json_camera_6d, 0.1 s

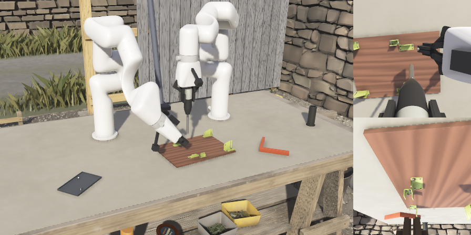R 25 99 1597, 64 55 53, -42 -33 85, 2. L 47 -90 1581, -1 93 36, -91 14 -39, 34. Camera 765, 1 -93 -36
{"right": {"position": [0.025, 0.099, 1.597], "rotation": [-0.646, 0.763, -0.017, -0.417, -0.334, 0.845], "gripper": 0.002}, "left": {"position": [0.047, -0.090, 1.581], "rotation": [0.420, 0.326, -0.847, -0.908, 0.143, -0.395], "gripper": 0.034}}

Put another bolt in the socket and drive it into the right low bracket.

{"right": {"position": [0.026, 0.096, 1.603], "rotation": [-0.646, 0.763, -0.017, -0.417, -0.334, 0.845], "gripper": 0.000}, "left": {"position": [0.047, -0.091, 1.581], "rotation": [0.356, 0.336, -0.872, -0.935, 0.120, -0.335], "gripper": 0.020}}
